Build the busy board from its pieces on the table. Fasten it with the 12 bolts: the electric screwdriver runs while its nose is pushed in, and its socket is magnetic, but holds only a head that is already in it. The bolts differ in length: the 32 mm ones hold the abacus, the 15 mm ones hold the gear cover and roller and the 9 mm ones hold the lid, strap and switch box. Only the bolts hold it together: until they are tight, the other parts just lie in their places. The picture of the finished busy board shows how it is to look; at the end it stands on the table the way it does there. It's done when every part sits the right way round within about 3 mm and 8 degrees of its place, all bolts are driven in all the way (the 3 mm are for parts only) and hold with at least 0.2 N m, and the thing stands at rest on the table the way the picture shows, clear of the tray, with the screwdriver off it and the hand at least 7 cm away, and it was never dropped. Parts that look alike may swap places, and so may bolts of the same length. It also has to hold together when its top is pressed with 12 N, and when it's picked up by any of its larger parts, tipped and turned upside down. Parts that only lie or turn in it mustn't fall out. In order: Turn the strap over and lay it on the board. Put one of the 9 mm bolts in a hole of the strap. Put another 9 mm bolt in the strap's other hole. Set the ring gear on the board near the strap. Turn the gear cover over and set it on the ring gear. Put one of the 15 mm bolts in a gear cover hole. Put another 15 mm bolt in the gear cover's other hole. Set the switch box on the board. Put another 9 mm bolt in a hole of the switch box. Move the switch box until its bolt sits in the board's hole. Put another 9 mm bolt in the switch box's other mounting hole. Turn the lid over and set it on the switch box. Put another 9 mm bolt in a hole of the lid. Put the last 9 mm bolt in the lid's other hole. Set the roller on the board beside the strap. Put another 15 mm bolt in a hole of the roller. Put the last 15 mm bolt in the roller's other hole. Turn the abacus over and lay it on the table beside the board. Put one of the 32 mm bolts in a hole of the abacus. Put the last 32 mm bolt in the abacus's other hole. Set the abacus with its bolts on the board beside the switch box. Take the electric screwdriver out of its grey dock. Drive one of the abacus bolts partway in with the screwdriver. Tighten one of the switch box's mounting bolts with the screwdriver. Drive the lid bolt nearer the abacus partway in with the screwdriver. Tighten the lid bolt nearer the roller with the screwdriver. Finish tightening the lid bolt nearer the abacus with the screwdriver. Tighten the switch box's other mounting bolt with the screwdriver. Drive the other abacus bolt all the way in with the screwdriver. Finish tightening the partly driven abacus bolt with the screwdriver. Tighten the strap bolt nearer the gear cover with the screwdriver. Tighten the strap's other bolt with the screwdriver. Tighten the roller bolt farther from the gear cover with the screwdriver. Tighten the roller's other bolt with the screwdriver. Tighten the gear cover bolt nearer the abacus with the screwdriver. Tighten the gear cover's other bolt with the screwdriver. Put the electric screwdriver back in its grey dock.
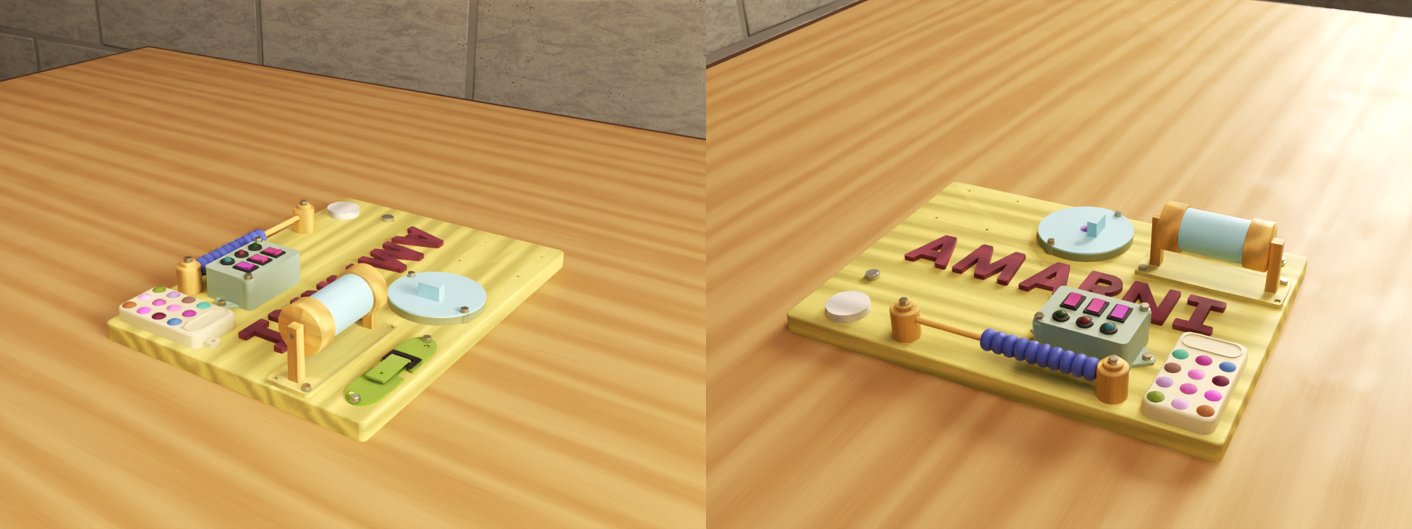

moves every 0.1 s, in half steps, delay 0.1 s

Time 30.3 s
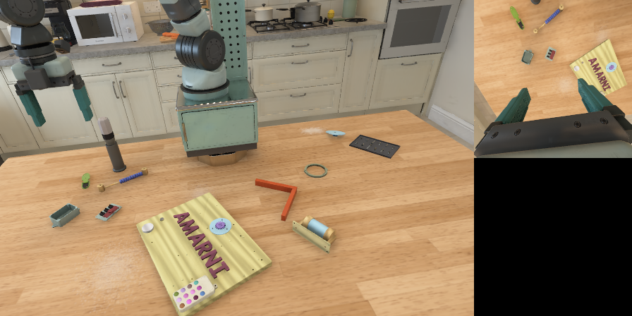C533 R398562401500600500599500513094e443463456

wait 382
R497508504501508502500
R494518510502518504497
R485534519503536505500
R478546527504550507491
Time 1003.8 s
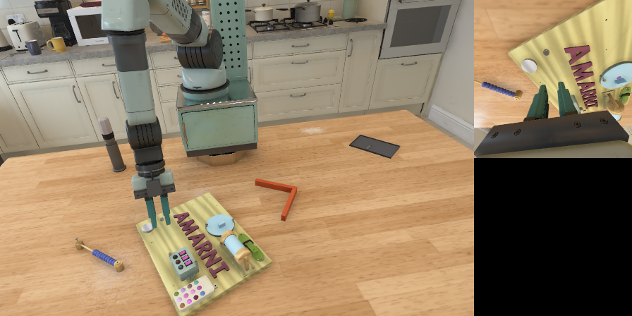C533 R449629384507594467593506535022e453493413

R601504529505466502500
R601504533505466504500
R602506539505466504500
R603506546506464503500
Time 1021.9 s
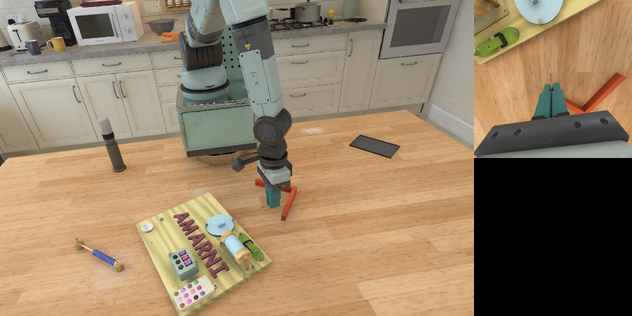C533 R509631398501600500470500595006e490494414

R396496512501512502500
R399498519500512500500
R400506525500514500500
R418520525500512500500
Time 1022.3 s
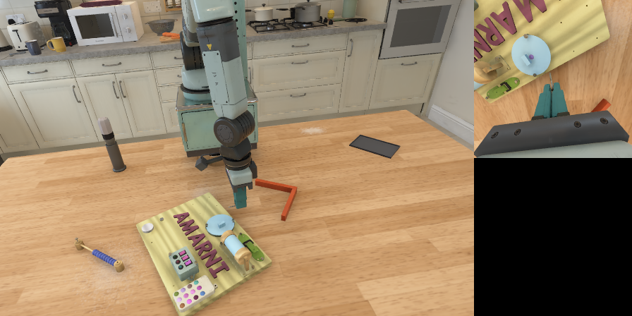C533 R488630401500600500479500598006e479491413

R442530519501508502500
R467530510
R485526506500502500514
R496518500500500500508
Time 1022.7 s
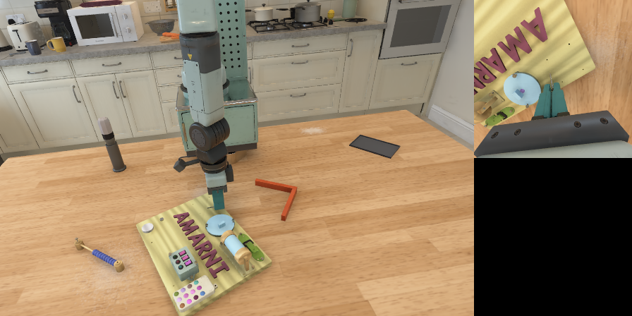C533 R477636404500600500484500599006e479496410

hold
hold
R500498500
R500490500499500503500
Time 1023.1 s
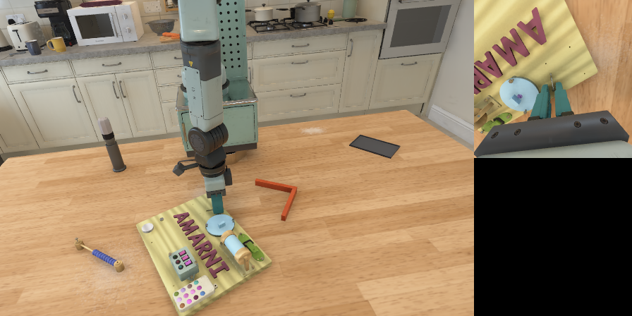C533 R477638404500600500484500599014e480497409

R502482499499500507500
R501480502499500516500
R499482503500502527504
R501488502498502535500
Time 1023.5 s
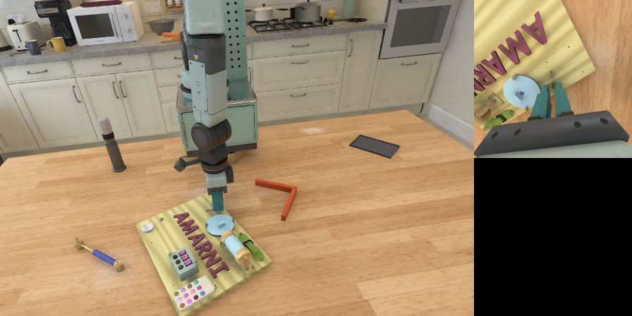C533 R477634404492600500484499599014e490495413

R502492499496502540500
R503494501496502545500
R502494499496502545503
R502492499495500543500
